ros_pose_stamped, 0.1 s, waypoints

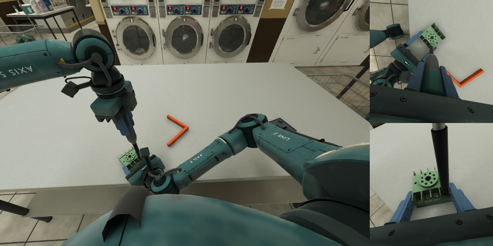R 407 77 19, 77 44 -46, 50 -87 0, 65. L 419 53 197, 0 0 -100, 91 -41 0, 28. Base. Head -17 46. Camera 105 -24 498, 66 -21 -72, -30 -95 0
right_pose: {position: {x: 0.4066, y: 0.0769, z: 0.0193}, orientation: {x: -0.826, y: -0.221, z: -0.501, w: 0.134}}
right_gripper: {position: 0.0648}
left_pose: {position: {x: 0.4190, y: 0.0526, z: 0.1974}, orientation: {x: -0.841, y: -0.541, z: -0.001, w: 0.000}}
left_gripper: {position: 0.0284}
base: {forward: 0.0000, left: 0.0000, turn_left: 0.000}
head: {pan: -0.305, tilt: 0.801}

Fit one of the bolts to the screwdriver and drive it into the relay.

right_pose: {position: {x: 0.4067, y: 0.0765, z: 0.0155}, orientation: {x: -0.826, y: -0.219, z: -0.501, w: 0.135}}
right_gripper: {position: 0.0552}
left_pose: {position: {x: 0.4189, y: 0.0541, z: 0.1914}, orientation: {x: -0.840, y: -0.543, z: -0.003, w: 0.004}}
left_gripper: {position: 0.0000}
base: {forward: 0.0001, left: 0.0001, turn_left: 0.000}
head: {pan: -0.300, tilt: 0.800}
